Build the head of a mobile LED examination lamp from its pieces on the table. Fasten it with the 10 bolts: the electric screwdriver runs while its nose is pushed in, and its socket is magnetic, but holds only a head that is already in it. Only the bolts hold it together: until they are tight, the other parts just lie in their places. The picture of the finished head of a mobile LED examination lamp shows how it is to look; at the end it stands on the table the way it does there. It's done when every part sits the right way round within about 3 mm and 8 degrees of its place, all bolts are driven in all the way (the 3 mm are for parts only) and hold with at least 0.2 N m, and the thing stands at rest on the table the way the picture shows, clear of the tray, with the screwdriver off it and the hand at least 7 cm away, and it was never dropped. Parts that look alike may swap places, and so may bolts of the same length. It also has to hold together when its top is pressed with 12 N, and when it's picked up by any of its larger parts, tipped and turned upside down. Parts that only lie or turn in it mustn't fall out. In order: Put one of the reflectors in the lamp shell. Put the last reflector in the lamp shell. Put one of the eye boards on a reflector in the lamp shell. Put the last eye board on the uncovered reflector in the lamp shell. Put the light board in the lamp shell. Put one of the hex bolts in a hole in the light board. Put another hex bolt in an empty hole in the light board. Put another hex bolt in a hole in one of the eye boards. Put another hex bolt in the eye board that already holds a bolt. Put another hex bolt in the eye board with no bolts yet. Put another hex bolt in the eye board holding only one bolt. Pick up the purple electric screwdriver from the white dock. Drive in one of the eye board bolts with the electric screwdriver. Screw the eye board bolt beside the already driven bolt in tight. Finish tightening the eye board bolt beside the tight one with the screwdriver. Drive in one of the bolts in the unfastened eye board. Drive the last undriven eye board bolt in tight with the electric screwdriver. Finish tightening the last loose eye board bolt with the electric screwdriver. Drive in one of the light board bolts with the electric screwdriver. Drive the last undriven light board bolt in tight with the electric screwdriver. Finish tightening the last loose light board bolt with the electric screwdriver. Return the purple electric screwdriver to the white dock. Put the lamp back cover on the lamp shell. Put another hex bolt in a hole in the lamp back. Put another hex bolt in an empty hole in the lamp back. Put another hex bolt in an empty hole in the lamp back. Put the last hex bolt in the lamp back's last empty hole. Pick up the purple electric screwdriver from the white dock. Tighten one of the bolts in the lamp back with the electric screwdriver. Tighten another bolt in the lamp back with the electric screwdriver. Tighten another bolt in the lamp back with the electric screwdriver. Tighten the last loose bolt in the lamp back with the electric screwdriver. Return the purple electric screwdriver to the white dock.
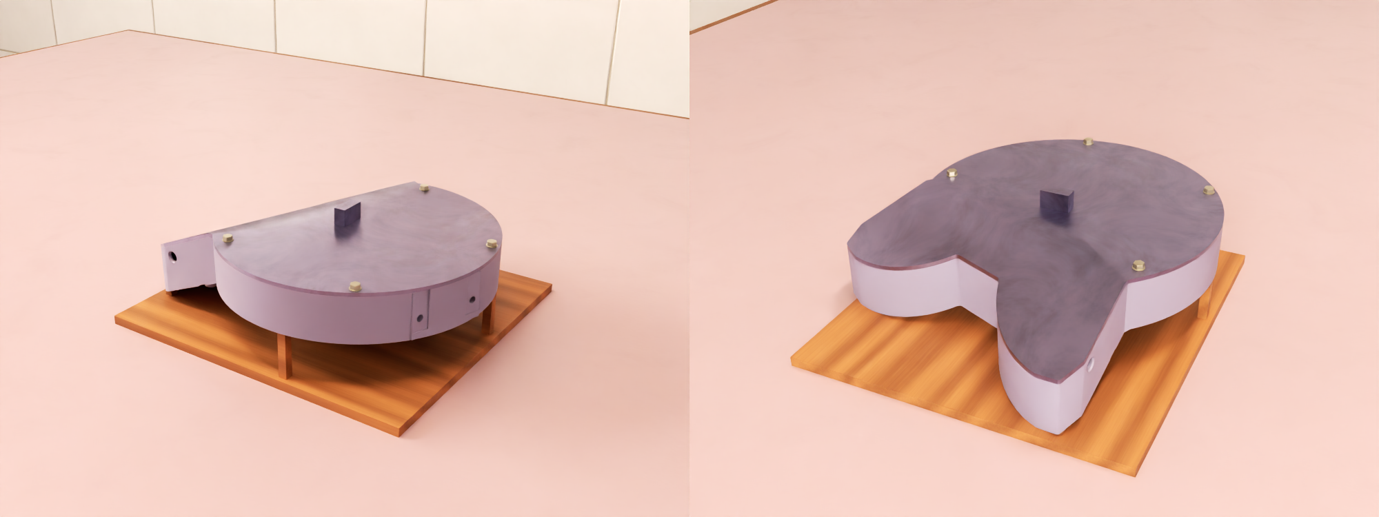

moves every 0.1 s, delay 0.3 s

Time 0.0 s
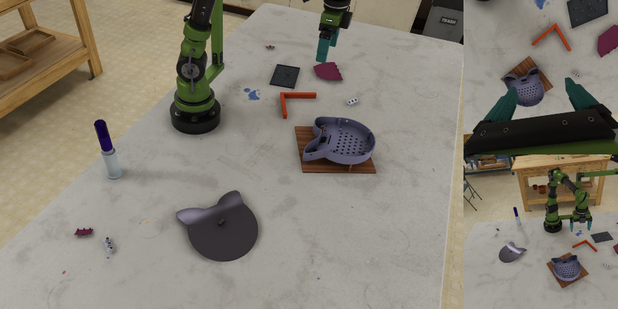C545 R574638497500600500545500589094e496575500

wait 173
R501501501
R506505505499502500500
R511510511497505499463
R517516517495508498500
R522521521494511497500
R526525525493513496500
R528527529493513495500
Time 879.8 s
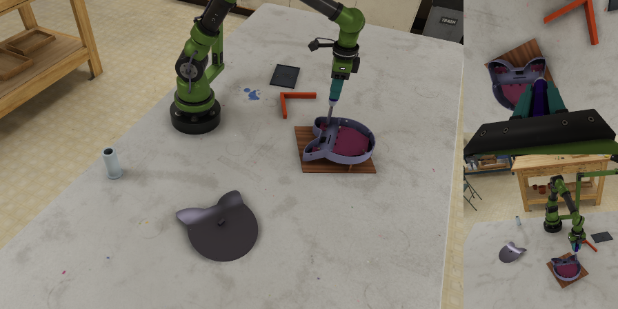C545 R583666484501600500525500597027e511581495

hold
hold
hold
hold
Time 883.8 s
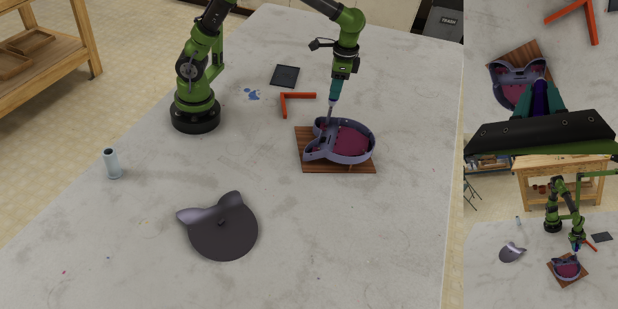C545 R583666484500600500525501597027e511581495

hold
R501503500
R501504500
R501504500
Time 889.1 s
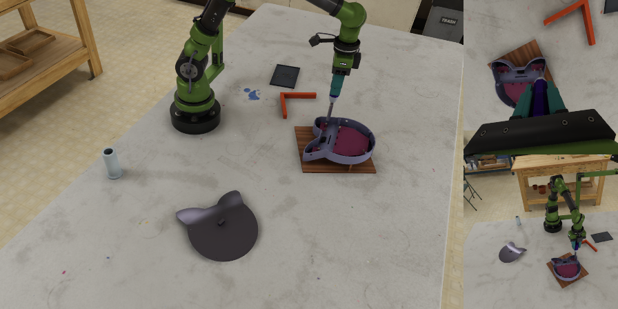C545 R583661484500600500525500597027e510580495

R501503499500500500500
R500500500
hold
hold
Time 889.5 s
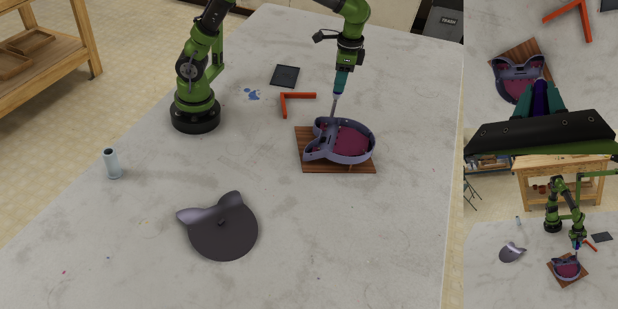C545 R585659484501600500525499597027e510581495

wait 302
R496500499500500497500
R489501498501500493500
R485502498502500491500
R484503498502500491500
R484505498502500491500
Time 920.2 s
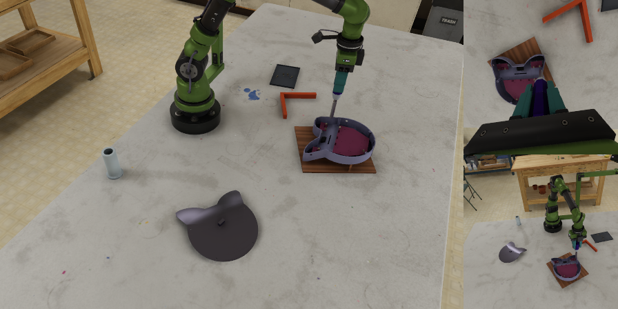C545 R584660484503600500525499597027e509580495

R486507498502500491500
R491509499501500494500
R498509500
R501506501
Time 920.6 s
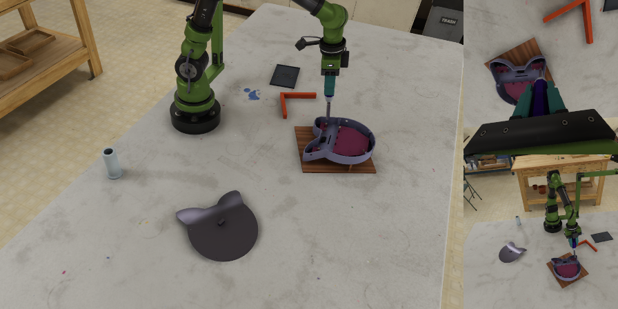C545 R578661483515599503524494597027e497575496

hold
R500500500
hold
hold
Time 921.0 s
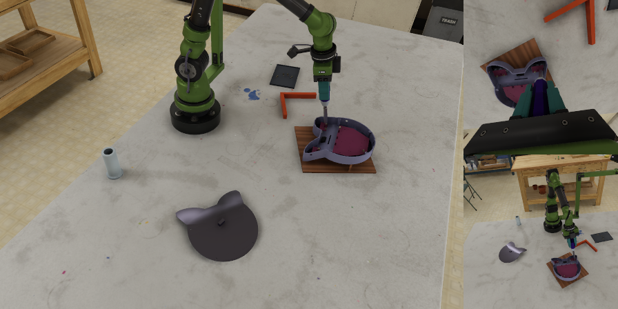C545 R575665483522597504524491597027e495575496

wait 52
R500500500
R500501500
R501502500
R501502500
R502501501500500501500
R507499502499500506500
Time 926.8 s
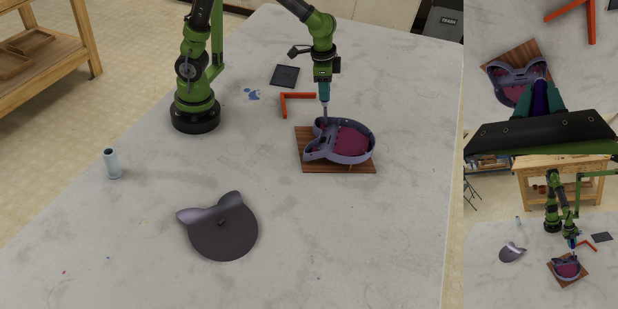C545 R576666483522597504524491597027e495575496

R512499503498500512500
R514499503497500514500
R514500503498500512500
R508501502499500507500
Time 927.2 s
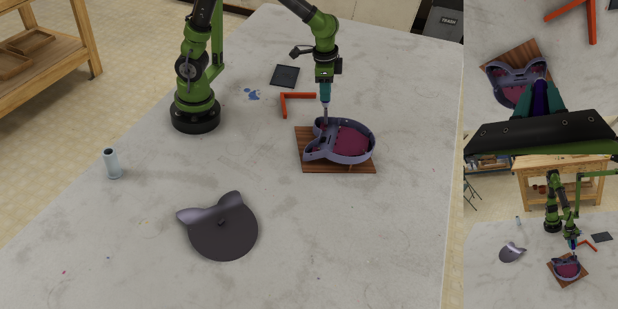C545 R576666483520598504524492597027e498576496

hold
R500502500
hold
hold
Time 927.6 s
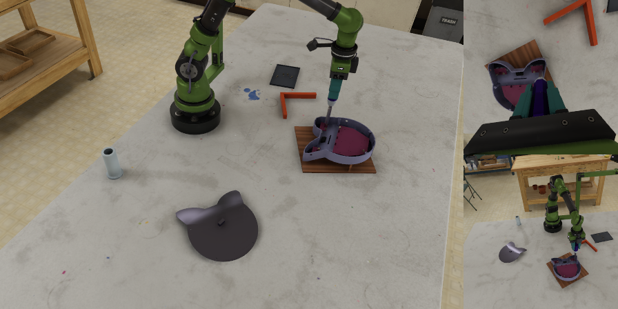C545 R582666484501600500525500597027e510580495

hold
hold
hold
hold
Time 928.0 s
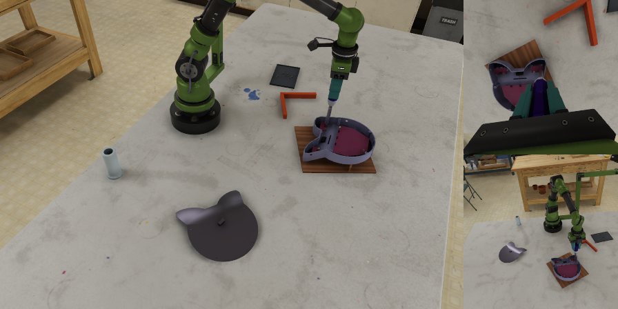C545 R582666484501600500525500597027e510581495

hold
hold
hold
hold
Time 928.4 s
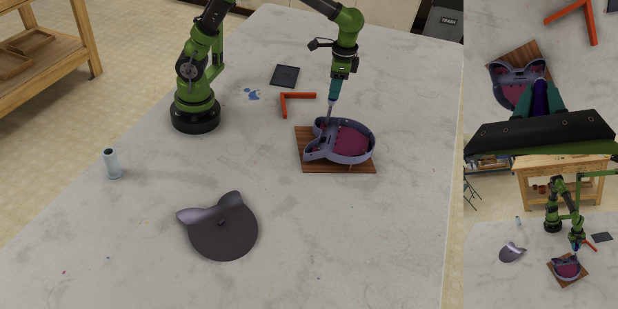C545 R582666484501600500525500597027e510581495

hold
hold
hold
hold
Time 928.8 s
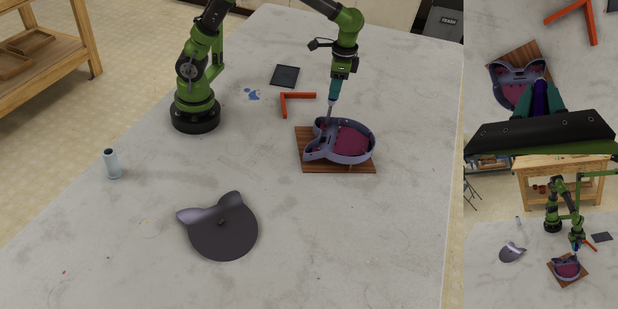C545 R582666484501600500525500597027e510581495

hold
hold
R500503500
R501503500
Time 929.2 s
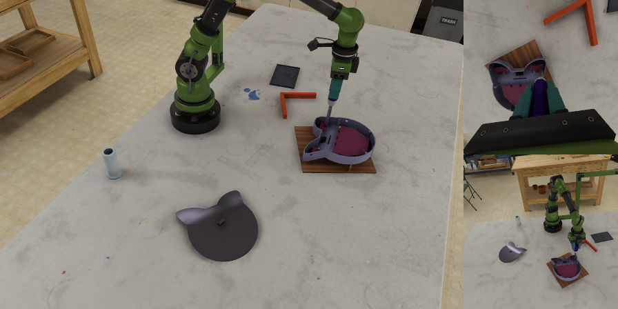C545 R582666484501600500525500597027e510581495

hold
R501502500
R501502501
hold
